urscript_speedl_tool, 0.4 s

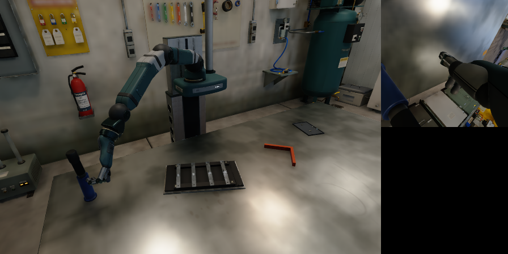R -385 448 548, -83 45 -33, 53 43 -74, 0, tips 65 96 80, 23 80 105, 5 84 111. Base. Camera 600, -2 47 88, 100 5 0

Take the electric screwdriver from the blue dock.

speedl(in_tool([-0.001, -0.106, 0.102, 0.14, 0.08, 0.08]), a=5)
rq_move(255)
set_thumb([0.000, 0.000, 0.000])
set_index([0.000, 0.000, 0.000])
set_middle([0.000, 0.000, 0.000])
set_base([0.000, 0.000, 0.000])
